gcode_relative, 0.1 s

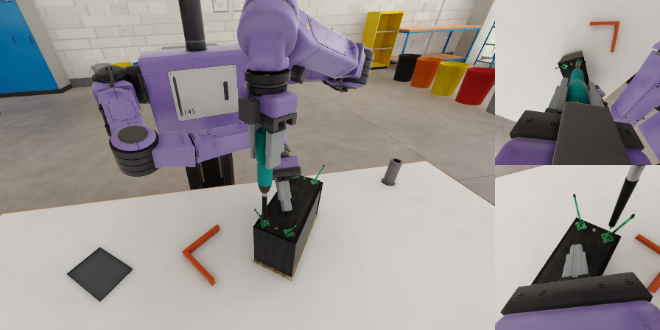R 464 111 927, 71 -12 -69, -17 -98 0, 0. L 492 40 1110, 0 -2 -100, -96 -28 0, 36. Base. Camera 824 -102 1334, -79 25 -56, 33 94 -4

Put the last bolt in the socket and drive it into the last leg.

T2 G91 G1 X-1.2 Y0.1 Z-3.8 A0.0 B0.0 C0.0 S0.4
